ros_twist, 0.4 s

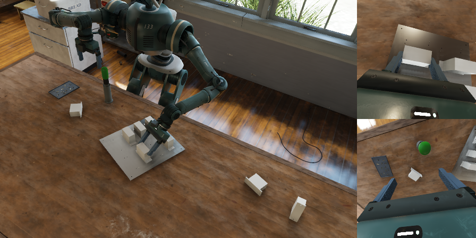R 406 -97 273, 0 0 -100, 0 100 0, 110. L 570 350 61, 66 -26 -71, -36 -93 0, 66. Base. Camera 1291 890 1091, -65 -34 -68, -51 86 5

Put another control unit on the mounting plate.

right_twist: {linear: {x: 0.000, y: 0.000, z: 0.000}, angular: {x: 0.00, y: 0.00, z: 0.00}}
right_gripper: {position: 0.110}
left_twist: {linear: {x: -0.001, y: 0.000, z: -0.011}, angular: {x: 0.00, y: 0.00, z: 0.00}}
left_gripper: {position: 0.056}
cmd_vel: {linear: {x: 0.000, y: 0.000}, angular: {z: 0.000}}
